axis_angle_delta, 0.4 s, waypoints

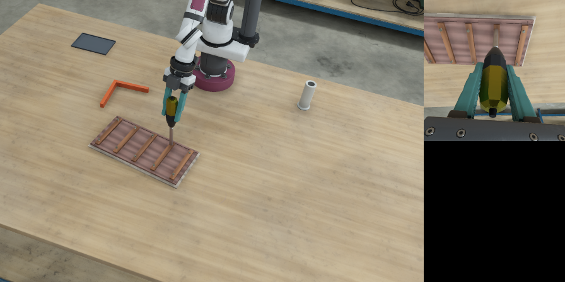R 397 -12 921, 30 -7 -95, 22 98 0, 33. Camera 1196 291 1781, -65 -14 -75, -31 95 9

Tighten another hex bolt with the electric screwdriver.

position: 0.0 0.0 -0.3; rotation: 0.67 0.64 -0.37 0.1; gripper: 2.3
